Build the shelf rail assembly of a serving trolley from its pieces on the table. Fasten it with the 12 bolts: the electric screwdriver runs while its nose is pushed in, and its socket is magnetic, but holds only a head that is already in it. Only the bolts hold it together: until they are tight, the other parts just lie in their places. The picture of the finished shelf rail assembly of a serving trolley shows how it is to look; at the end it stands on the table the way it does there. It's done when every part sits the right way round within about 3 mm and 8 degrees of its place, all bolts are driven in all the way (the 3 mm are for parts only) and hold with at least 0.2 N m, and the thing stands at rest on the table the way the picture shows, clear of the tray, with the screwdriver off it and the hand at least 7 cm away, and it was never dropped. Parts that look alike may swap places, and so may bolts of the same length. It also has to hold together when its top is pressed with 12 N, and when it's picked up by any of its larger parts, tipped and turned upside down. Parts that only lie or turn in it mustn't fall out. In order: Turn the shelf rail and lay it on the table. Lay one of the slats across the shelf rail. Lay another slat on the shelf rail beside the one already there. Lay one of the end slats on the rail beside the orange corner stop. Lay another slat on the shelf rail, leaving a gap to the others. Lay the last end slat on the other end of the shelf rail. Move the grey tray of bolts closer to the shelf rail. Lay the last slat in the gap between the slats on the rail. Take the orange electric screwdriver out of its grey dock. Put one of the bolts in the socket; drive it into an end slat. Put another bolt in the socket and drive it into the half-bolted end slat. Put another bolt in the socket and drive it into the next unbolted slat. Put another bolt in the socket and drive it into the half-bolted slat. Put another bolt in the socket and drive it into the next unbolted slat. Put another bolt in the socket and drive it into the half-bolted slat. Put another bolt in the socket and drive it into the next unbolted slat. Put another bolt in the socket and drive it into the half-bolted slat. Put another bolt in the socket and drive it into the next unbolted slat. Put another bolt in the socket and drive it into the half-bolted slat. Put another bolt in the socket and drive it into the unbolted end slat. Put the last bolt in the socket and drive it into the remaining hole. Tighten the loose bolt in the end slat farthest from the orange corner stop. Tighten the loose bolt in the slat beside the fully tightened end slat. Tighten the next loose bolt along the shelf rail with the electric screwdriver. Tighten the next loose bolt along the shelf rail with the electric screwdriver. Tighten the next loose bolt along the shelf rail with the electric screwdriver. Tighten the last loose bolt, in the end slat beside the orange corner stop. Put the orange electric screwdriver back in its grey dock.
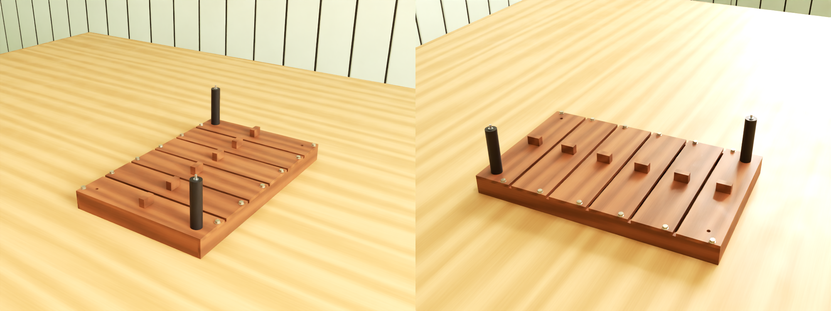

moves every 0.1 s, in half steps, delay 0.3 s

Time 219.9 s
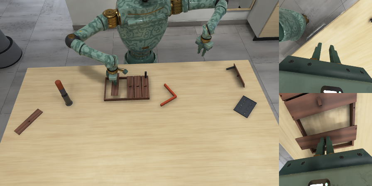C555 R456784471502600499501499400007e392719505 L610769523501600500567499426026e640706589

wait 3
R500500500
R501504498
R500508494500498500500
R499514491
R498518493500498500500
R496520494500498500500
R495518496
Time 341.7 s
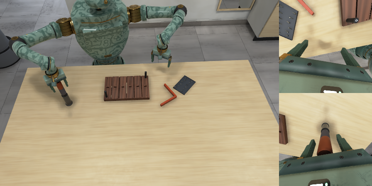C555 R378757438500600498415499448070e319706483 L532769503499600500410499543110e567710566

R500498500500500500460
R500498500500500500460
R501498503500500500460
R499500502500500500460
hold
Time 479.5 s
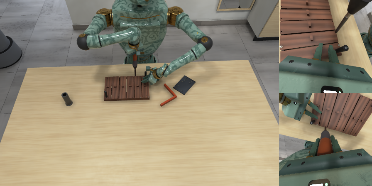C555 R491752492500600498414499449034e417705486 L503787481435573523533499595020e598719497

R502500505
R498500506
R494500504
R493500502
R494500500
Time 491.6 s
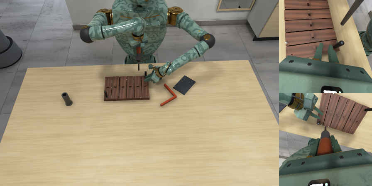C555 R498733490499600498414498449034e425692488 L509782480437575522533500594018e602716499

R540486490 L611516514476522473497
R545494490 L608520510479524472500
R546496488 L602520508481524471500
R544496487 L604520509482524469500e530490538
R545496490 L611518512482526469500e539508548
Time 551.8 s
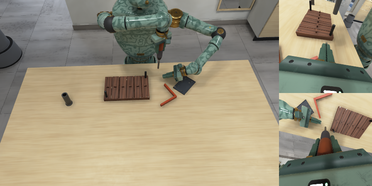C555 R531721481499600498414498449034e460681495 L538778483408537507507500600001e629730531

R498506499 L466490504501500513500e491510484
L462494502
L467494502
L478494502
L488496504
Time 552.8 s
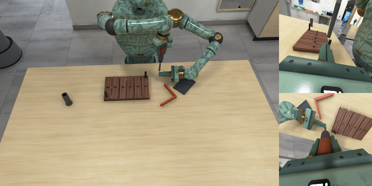C555 R532726480499600498414498449034e461684494 L530772483401508507507499600001e627737528

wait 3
L499498502500500500509
L500494500
L500488500
L499484502
L499482504
L499482504498500499509
L499482502
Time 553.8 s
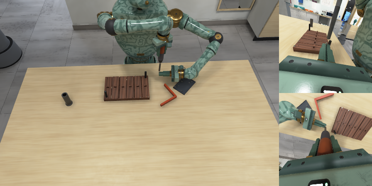C555 R532726480499600498414498449034e461684494 L530770483401508507507499600002e627737528

L500484500500500500500
L499486502
L499486502
L499486502
L499486502
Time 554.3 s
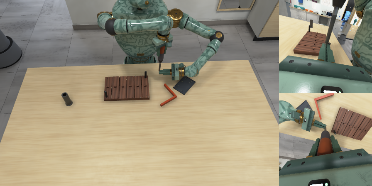C555 R532726480499600498414498449034e461684494 L530766483401509507507500600002e628735529

hold
hold
hold
L497498501
L499502502
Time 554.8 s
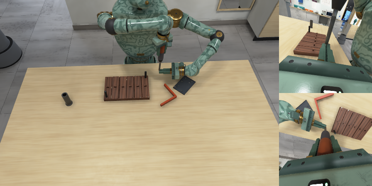C555 R532725480499600498414498449034e461684494 L530765483401509507507500600003e628734529

L499504502
hold
L499500502
hold
hold
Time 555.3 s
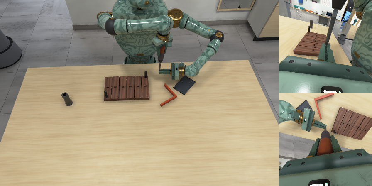C555 R532726480499600498414498449034e461684494 L530766483401508507507500600002e628735529

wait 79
L499498502500500500518
hold
hold
hold
hold
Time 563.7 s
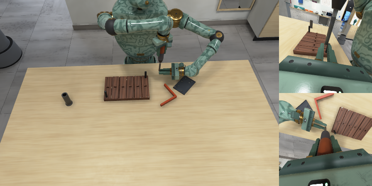C555 R532726480499600498414498449034e461684494 L530766483401508507507500600020e628735529

R499494502
R499490504
R493488497
R484488487
R467498474 L493502497499500497500
R450510463 L483506489499500491500
R434520450e439522474 L464514477498500482500
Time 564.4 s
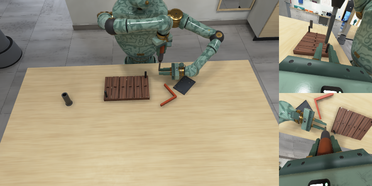C555 R531725480499600498414498449034e460683494 L530766483401508507507500600020e628735529

R424526442 L446522468498500473500
R417530439 L430530459498500467500
R411532437500500500500 L421534454498500461500e444464407
R411530437 L417536450498498456500
R415528438 L416540452496498455500
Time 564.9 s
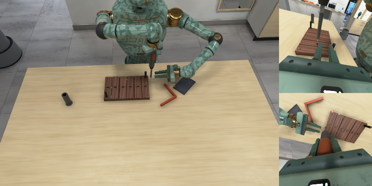C555 R515730467499600498414498449034e448687489 L521770478403523507507500600020e624733522

R424526446 L426536458496500462500
R431530451 L444536467497500471500
R447532460 L466532478498498482500
R463530475 L478528489
R482524491 L488520497499498497500
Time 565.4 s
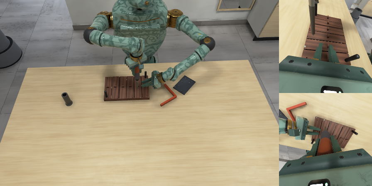C555 R493739452499600498414498449034e430693486 L500780466417555507508499600020e603721498

R494516500 L491512501
L495506502
R499500502 L497502501
hold
hold
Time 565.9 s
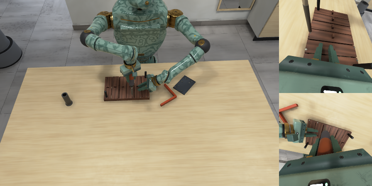C555 R486746446499600498414498449034e424698486 L495786463420560506507499600020e594721493

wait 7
R502496501
R501500496
R503506493
R503508493
R503508497
R502506501
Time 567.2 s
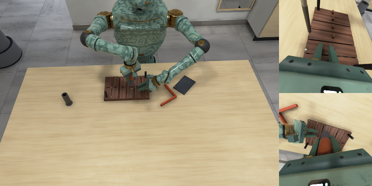C555 R486747446499600498414498449034e424698486 L495786463420560505506499600020e594721493

R501504503
R499502502
R499502502
R499504502
R501504503
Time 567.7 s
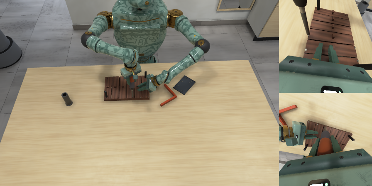C555 R487750445499600498414498449034e425700485 L495786463420560505506499600020e594721493

hold
hold
hold
hold
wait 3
R499498502
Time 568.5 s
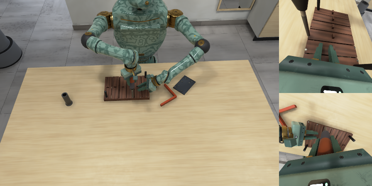C555 R487751445499600498414498449034e425701485 L495786463420560505506499600020e594721493

R497500501
R497502501
R499502502
R500500500
R501498498
R503496499
R504496501
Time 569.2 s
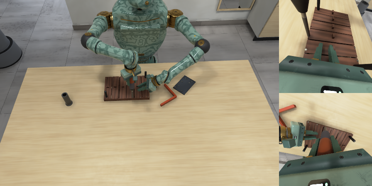C555 R487752445499600498414498449034e425701485 L495786463420560505506499600020e594721493

R502496505
R499498508
R497498507
R496496505
R496496500
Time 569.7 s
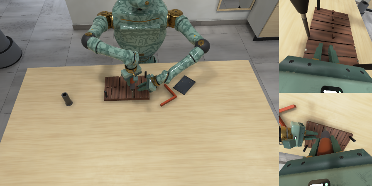C555 R487752445499600498414498449034e425701484 L495786463420560505506499600020e594721493

R496496499
R499496497
R503496497
R504496500
R504498501
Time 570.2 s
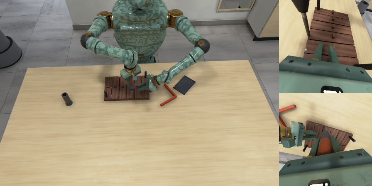C555 R486752445500600498414499449034e424702485 L495786463420560505506499600020e594721493

R500496504
R497498503
R497502503
R497506501
R500510500
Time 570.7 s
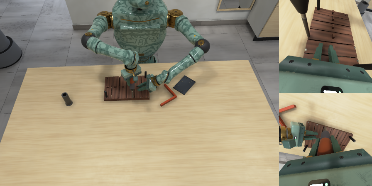C555 R487752445499600498414498449034e425701485 L495786463420560505506499600020e594721493

R498512499
R498510499
R498510499
hold
hold
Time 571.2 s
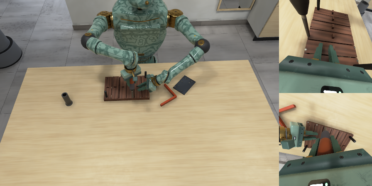C555 R487753445500600498414499449034e424702484 L495786463420560505506500600020e594721493

hold
hold
hold
hold
hold
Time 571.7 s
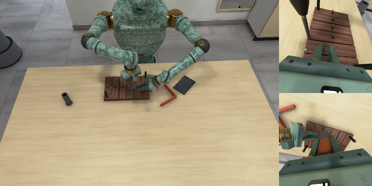C555 R487753445500600498414499449034e424702484 L495786463420560505506500600020e594721493

hold
R499510502
hold
R498508499
hold
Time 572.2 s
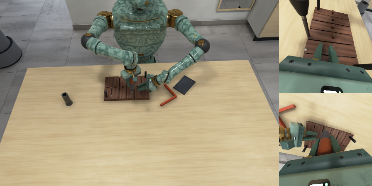C555 R487754445500600498414499449034e424702484 L495786463420560505506500600020e594721493

hold
R500506500
R500500500
R500494500
R498494499
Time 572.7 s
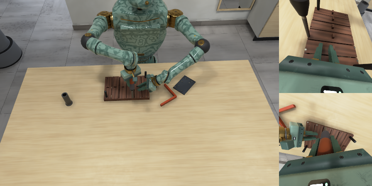C555 R487754445500600498414499449034e424702484 L495786463420560505506500600020e594721493

R498494499
hold
hold
hold
hold
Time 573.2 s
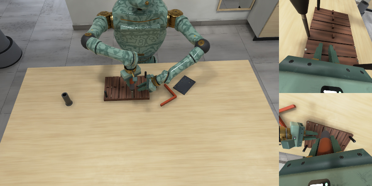C555 R486753444499600498414499449034e424702484 L495786463420560505506499600020e594721493

hold
hold
hold
hold
hold
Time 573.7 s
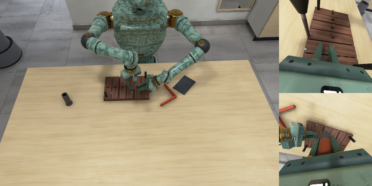C555 R486753444499600498414498449034e425702484 L495786463420560505506499600020e594721493

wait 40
L499500502
L499504502
L500506500
L500508500
R501496503 L499510502
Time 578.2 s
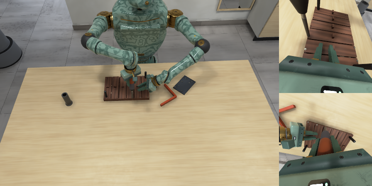C555 R486753444499600498414498449034e425702484 L495786463420560505506499600020e594721493

L499510502
R501494503 L499506502
R501490503 L502504501
R501486503 L502506501
R502482501
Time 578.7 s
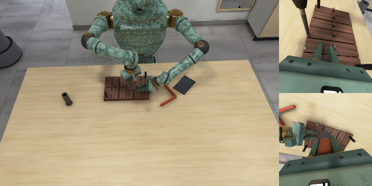C555 R486753444499600498414498449034e425702484 L495789463420560506506499600020e593723492

R500480500
R500476500
R500474500 L499504502
R500476500 L499502502
R499482502 L502494501
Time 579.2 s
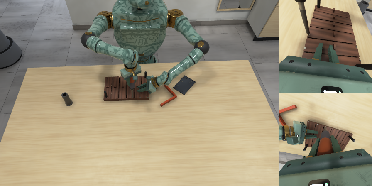C555 R487750444499600498414498449034e425700485 L495789463420559505506500600020e594724493

R504484506 L508484501e502478501
R515484512 L518470503
R525480523 L535466505498502495497
R539478533 L557470508495504490509
R551476540 L577482511492508482497
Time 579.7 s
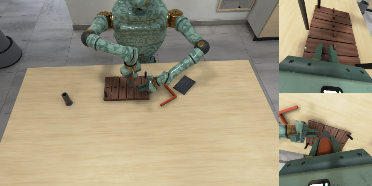C555 R487745444499600498414498449034e426697486 L495787463420560505506499600020e594722493

R557476546 L596500519490510477500
R556474548 L607512523488512471497
R556470548 L611516524487514467500e540460540
R559470547 L611516524488514465497e541474542
R560470550 L613516525488516465500e548490547
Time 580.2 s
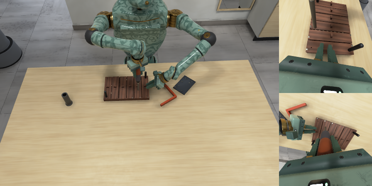C555 R498740453499600498414498449034e433694486 L512782465428569505511504599014e603710499

R559472551 L612514527490516466500e549502550
R557474551 L606512527492516467500e546510548
R554474549 L600506524492516467500e540512546
R554472549 L602510525492516465500e537518547
R551472544 L606510525493518463500e535522548
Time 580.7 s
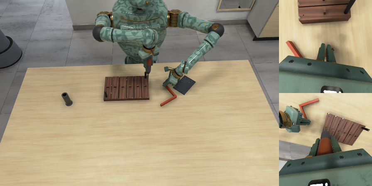C555 R514734465499600498414498449034e444690488 L542787471451587504526510596007e616706511

R548472541 L610512526495518464500e534524550
R538482534 L608516526496516466500e530528549
R526488521 L600510520497516469500
R515490512 L581504517498514473500e518514535
L556502511499510480500
